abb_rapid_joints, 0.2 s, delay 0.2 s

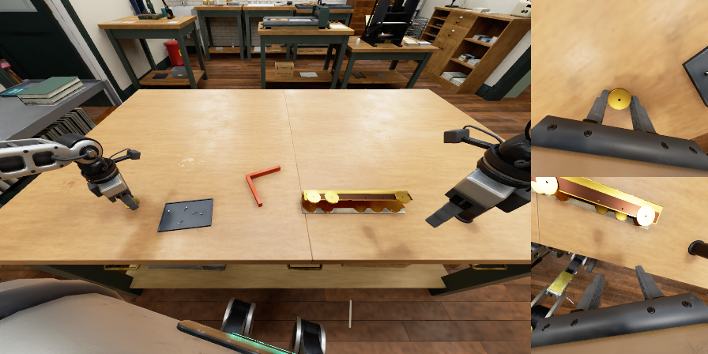R joints 119 65 -123 116 -82 79 4, 386 -291 157, 0 0 -100, 69 -73 0, 56. L joints 100 91 -126 98 -94 64 -24, 321 505 12, 0 0 -100, -54 -84 0, 38. Torso joints 365. Base. Head 14 48. Camera 116 19 476, 65 16 -74, 24 -97 0
T_ROB_R: MoveAbsJ [119.3,64.9,-123.4,116.3,-82.0,79.0,3.7], vmax, fine, tool0;
T_ROB_R: g_MoveTo 55.9;
T_ROB_L: MoveAbsJ [99.8,90.9,-126.2,98.0,-94.4,63.9,-24.1], vmax, fine, tool0;
T_ROB_L: g_MoveTo 37.9;
Set_torso [365.1];
Set_base [0.0,0.0,0.0];
Set_head [13.9,48.0];

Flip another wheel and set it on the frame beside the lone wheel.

T_ROB_R: MoveAbsJ [118.9,65.1,-122.9,116.2,-80.8,78.2,3.5], vmax, fine, tool0;
T_ROB_L: MoveAbsJ [100.1,91.4,-125.5,98.5,-94.6,64.9,-24.1], vmax, fine, tool0;
T_ROB_L: g_MoveTo 0.0;
Set_head [13.8,48.0];
